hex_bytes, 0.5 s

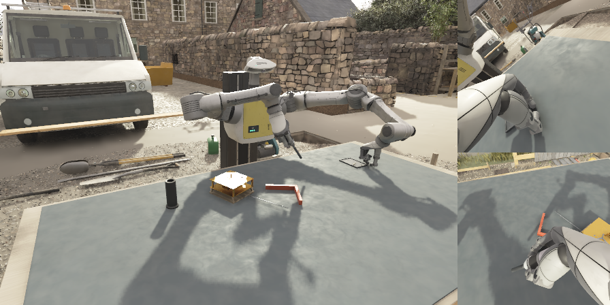R 275 381 1216, 48 80 35, -11 45 -88, 21, tips 16 32 133, 26 69 134, 7 68 134, -11 46 61. L 709 543 1332, 0 100 0, 37 0 -93, 1, tips 18 -38 122, 19 -63 124, 7 -47 80, -11 -43 71. Base. Camera 549, 0 33 94, 100 1 0

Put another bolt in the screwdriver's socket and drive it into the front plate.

B1169DC1495BAC0887F238007FB800800800800800800800800800800800800800800800800FDA800800800800800800800800800800800800800800800
